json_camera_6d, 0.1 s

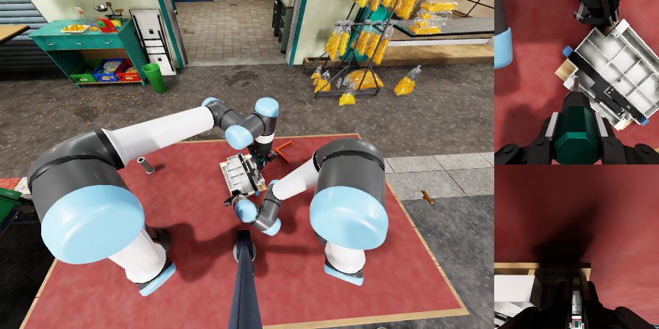R -63 173 872, -21 1 98, -93 31 -20, 8. L 63 -22 756, 0 58 82, -90 -36 25, 33. Camera 852, 0 -56 -83
{"right": {"position": [-0.063, 0.173, 0.872], "rotation": [0.304, 0.951, 0.059, -0.929, 0.310, -0.204], "gripper": 0.008}, "left": {"position": [0.063, -0.022, 0.756], "rotation": [-0.441, 0.732, -0.520, -0.898, -0.362, 0.251], "gripper": 0.033}}

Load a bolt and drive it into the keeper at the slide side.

{"right": {"position": [-0.063, 0.175, 0.877], "rotation": [0.308, 0.950, 0.055, -0.929, 0.313, -0.199], "gripper": 0.009}, "left": {"position": [0.062, -0.022, 0.756], "rotation": [-0.441, 0.733, -0.519, -0.898, -0.362, 0.251], "gripper": 0.000}}
